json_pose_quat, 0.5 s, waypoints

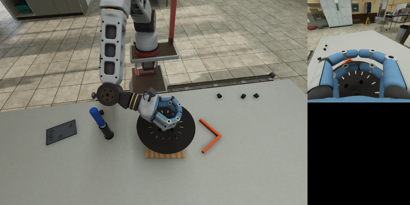R 983 58 255, 33 91 -26, 94 -34 0, 0, tips 18 -8 129, 18 7 129, -18 9 129, -18 -9 130. Base. Camera 1235 -56 672, -62 6 -78, 13 99 -3
{"arm": {"position": [0.983, 0.058, 0.255], "rotation": [0.350, -0.651, -0.453, -0.498], "gripper": 0.000, "thumb": [0.018, -0.008, 0.129], "index": [0.018, 0.007, 0.129], "middle": [-0.018, 0.009, 0.129], "ring": [-0.018, -0.009, 0.130]}, "base": [0.000, 0.000, 0.000]}

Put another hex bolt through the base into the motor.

{"arm": {"position": [0.985, 0.055, 0.236], "thumb": [0.018, -0.009, 0.129], "middle": [-0.018, 0.006, 0.128], "ring": [-0.018, -0.007, 0.129]}}
